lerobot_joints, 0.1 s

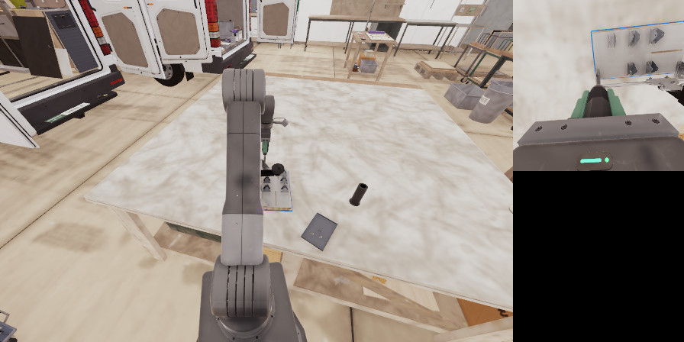R joints 8 55 56 0 69 -88, 688 -157 159, 0 -1 -100, -98 18 -1, 32. Torso joints 449. Base. Camera -85 -12 736, 72 -10 -68, -13 -99 0
{"j1.pos": 8.1, "j2.pos": 54.7, "j3.pos": 56.1, "j4.pos": -0.4, "j5.pos": 68.9, "j6.pos": -87.6, "grip.pos": 29, "t1.pos": 448.5, "forward.pos": 0.0, "left.pos": 0.0, "turn_left.pos": 0.0}

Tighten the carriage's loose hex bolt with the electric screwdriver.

{"j1.pos": 8.1, "j2.pos": 54.9, "j3.pos": 55.9, "j4.pos": -0.3, "j5.pos": 69.3, "j6.pos": -87.7, "grip.pos": 0, "t1.pos": 448.4, "forward.pos": 0.1, "left.pos": 0.2, "turn_left.pos": 0.0}
